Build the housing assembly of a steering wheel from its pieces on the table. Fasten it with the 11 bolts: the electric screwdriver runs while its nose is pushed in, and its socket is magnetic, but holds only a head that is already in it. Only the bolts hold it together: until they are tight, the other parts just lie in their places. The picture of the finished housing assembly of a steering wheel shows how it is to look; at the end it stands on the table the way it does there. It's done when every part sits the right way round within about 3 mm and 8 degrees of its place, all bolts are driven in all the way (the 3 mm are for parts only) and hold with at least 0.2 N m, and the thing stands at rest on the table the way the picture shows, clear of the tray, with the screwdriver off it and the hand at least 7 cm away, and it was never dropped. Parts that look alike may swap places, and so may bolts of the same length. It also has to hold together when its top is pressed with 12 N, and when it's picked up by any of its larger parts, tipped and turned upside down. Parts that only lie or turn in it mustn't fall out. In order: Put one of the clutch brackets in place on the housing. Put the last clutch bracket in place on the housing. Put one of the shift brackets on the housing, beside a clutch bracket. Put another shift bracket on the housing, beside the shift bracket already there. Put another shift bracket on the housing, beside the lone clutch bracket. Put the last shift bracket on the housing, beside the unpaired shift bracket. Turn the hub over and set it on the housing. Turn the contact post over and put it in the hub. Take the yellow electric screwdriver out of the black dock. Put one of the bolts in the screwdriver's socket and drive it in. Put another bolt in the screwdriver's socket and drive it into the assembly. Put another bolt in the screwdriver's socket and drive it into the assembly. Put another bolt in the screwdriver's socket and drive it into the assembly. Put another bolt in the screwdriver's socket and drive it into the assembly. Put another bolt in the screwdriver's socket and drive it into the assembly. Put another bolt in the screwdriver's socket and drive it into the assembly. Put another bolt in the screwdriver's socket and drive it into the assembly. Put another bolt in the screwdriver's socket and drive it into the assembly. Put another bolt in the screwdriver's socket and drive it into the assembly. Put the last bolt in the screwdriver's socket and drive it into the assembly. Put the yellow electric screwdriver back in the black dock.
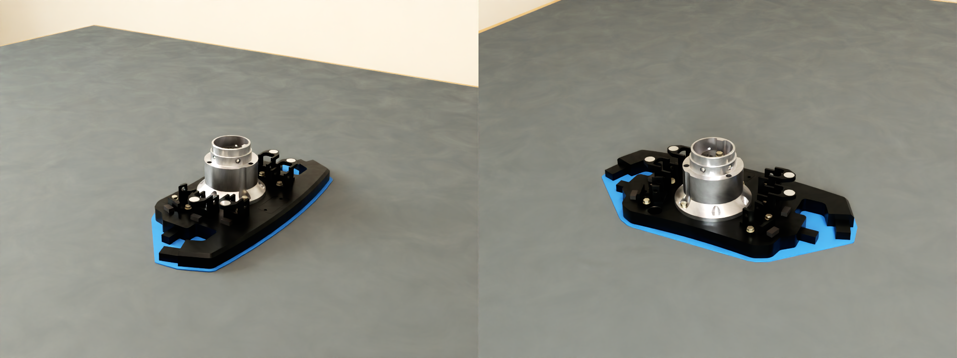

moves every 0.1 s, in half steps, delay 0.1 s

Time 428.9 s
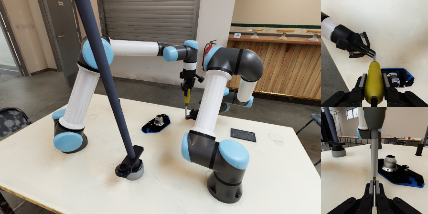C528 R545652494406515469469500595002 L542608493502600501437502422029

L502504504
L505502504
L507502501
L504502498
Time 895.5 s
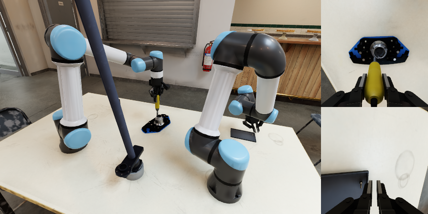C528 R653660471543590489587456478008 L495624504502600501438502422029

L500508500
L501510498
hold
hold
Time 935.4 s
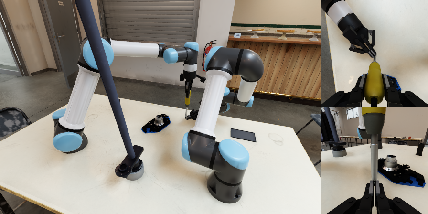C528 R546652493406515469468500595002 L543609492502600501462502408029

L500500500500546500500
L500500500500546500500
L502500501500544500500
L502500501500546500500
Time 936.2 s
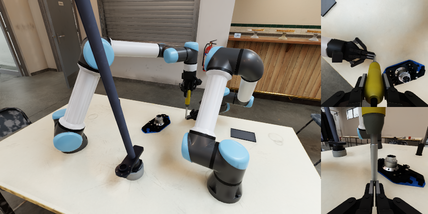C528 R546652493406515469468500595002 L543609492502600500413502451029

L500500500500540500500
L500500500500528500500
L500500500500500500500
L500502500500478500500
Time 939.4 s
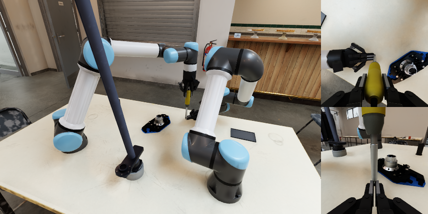C528 R546652493406515469468500595002 L543610492502600500403502477029

L500502500500544500500
L500502500500544500500
L500502500500540500500
L500502500501528498500
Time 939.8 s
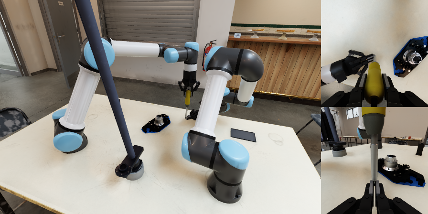C528 R546652493406515469468500595002 L543610492501600499400501509029

L500500500501496498500
L500498500500468500500
L500500500500456500500
L500500500500454500500
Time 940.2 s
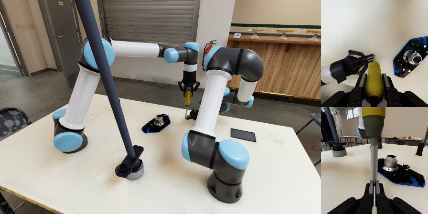C528 R546652493406515469468500595002 L543610492502600499400502493029

L500498500500454500500
L500498500500456500500
L500498500500454500500
L500498500500454500500
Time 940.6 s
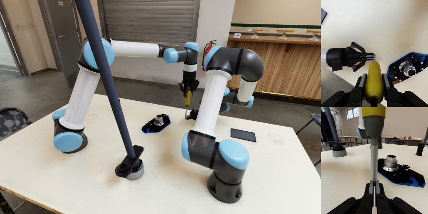C528 R546652493406515469468500595002 L543610492502600500409502459029

L500498500500454500500
L502498501500456500500
L502498501500456500500
L500498500500456500500
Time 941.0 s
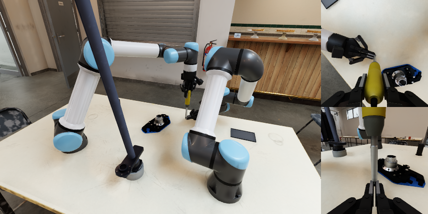C528 R546652493406515469468500595002 L543610492502600500428501430029

L500498500500458500500
L500498500500470500500
L500500500500502500500
L500500500500524500500
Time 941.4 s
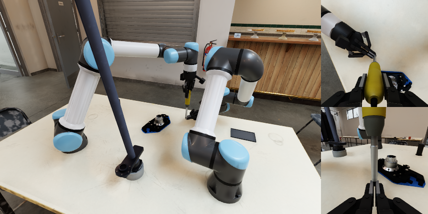C528 R546652493406515469468500595002 L543610492502600500442502419029

L500502500500516500500
L500502500500500500500
hold
hold
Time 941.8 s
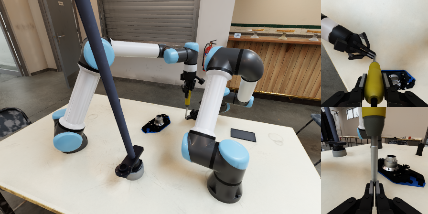C528 R546652493406515469468500595002 L543610492502600500437502422029

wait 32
R500500500500500500508
hold
hold
hold
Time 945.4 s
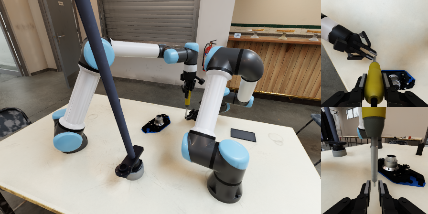C528 R546652493406515469468500595014 L543611492502600500437501422029

R503500500 L500494500
R515498505 L500482500
R525496511 L496468499
R531494511504500493500 L482454500
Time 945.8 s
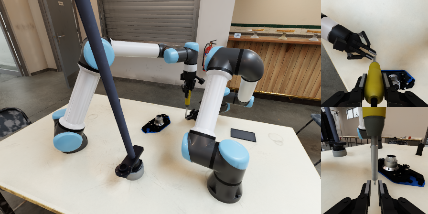C528 R548652494406515469469500595014 L543608492502600500437502422029

R533492505507500482500 L465448504
R535488499509500474500 L440448509
R538486493510500467500 L419458512
R539484489512500465500 L409466511
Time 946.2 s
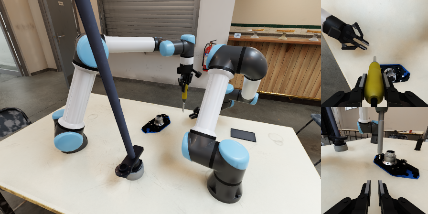C528 R555650495409530470469500595014 L533598493502600500437502422029

R536484483512500465500 L405478513
R531484479510500464500 L405492513
R530480478511500462500 L405504513500500500500
R529478475513498464500 L410522509
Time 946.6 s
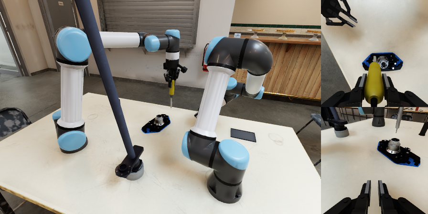C528 R563646491420555474469500595014 L512595496503600500437502422029

R528480474512498465500 L421538509
R526480473512500465500 L452548504
R525480471511500462500 L480550501499500502500
R523480470510500464500 L497538500
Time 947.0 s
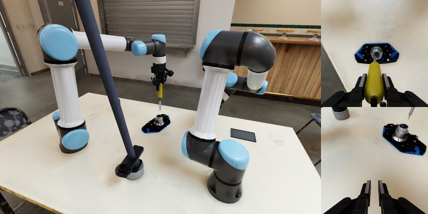C528 R569642485437575480469499595014 L498604497503600500437502422029

R520480470512500465500 L500522500
R522478471512498465500 L500508500
R524480473512498465500 L500502500
R525478471510500464500
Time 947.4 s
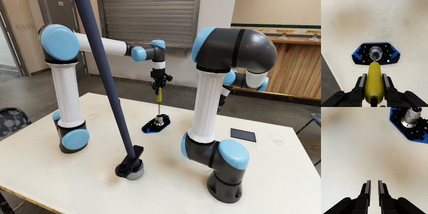C528 R574637479459590487469500595014 L498608498503600500437501422029

R524478473510500464500
R525476474512498465500
R525478474510498467500
R521482479509500471500
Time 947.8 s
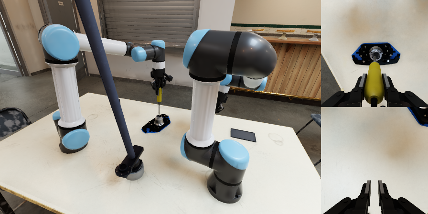C528 R580632473483598495468499595014 L498608498503600500437501422029

R519486484507500477500
R512492489503500484500
R508496494502500489500
hold
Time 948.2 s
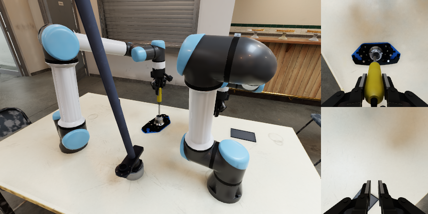C528 R583630470498600500469500595014 L498608498503600500437501422029

R501500498
hold
hold
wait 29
L500502503
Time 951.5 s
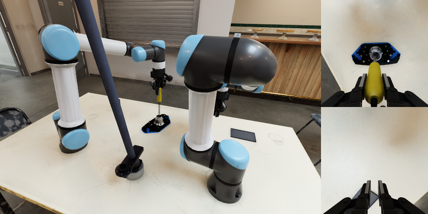C528 R584630470500600500468500595014 L498608498503600500437501422029

L499506504
L500508503
L500504500
L500502500
